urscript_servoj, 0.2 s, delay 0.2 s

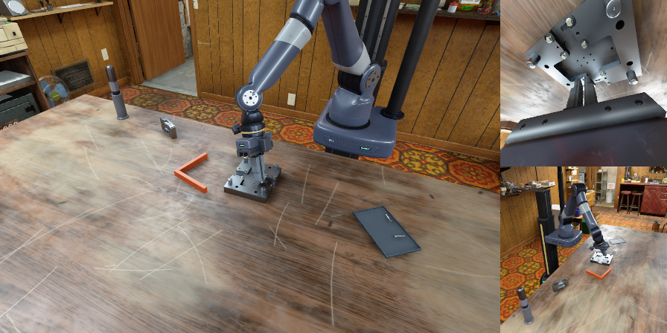R joints 32 46 88 33 46 47, 511 -177 801, 27 29 -92, -95 24 -20, 6. Torso joints 430. Base. Camera 1113 52 1318, -74 -32 -60, -41 91 2
servoj([0.5562, 0.7954, 1.5422, 0.5705, 0.8094, 0.8237])
rq_move(242)
set_torso([0.430])
set_base([0.000, 0.000, 0.0000])

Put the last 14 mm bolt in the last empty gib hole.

servoj([0.5552, 0.8042, 1.5417, 0.5804, 0.8012, 0.8141])
rq_move(255)
